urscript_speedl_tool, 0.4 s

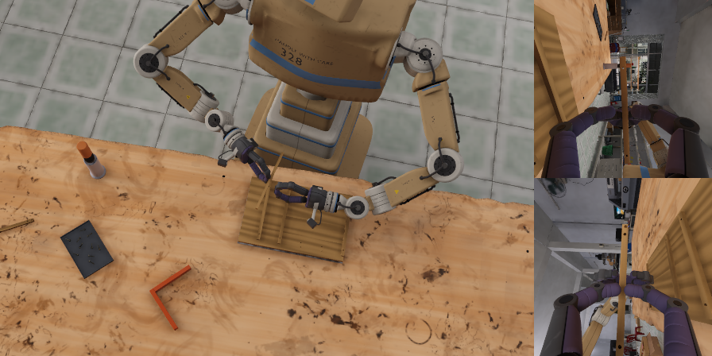R 43 1604 626, 62 0 -78, 0 100 0, 3, tips 0 -11 130, 0 9 130. L 56 1606 599, -97 0 22, 0 -100 -1, 20, tips 0 19 130, 0 -18 131. Base. Camera 1742, 2 93 37, 100 -2 0

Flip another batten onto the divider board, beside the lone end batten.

speedl(in_tool([0.000, 0.000, 0.000, 0.00, 0.00, 0.00]), a=5) # right
rq_move(255) # right
set_thumb([0.000, 0.000, 0.000]) # right
set_index([0.000, 0.000, 0.000]) # right
speedl(in_tool([0.006, 0.007, 0.041, -0.02, -0.41, -0.01]), a=5) # left
rq_move(215) # left
set_thumb([0.000, 0.000, 0.000]) # left
set_index([0.000, 0.000, 0.000]) # left
set_base([0.000, 0.000, 0.000])
